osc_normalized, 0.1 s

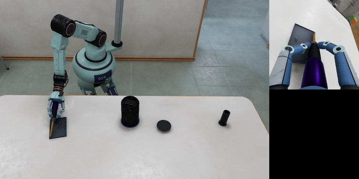R 302 -456 59, 74 -51 -44, -54 -84 7, 22, tips 0 -18 146, 17 8 146, -17 10 146. Base. Camera 1341 -573 1109, -62 41 -66, 54 84 1

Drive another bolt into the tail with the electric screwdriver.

[0.000, 0.000, 0.000, 0.089, -0.053, -0.050, 0.63, 0.000, 0.000, 0.000, 0.000, 0.000, 0.000, 0.000, 0.000, 0.000, 0.000, 0.000, 0.000]
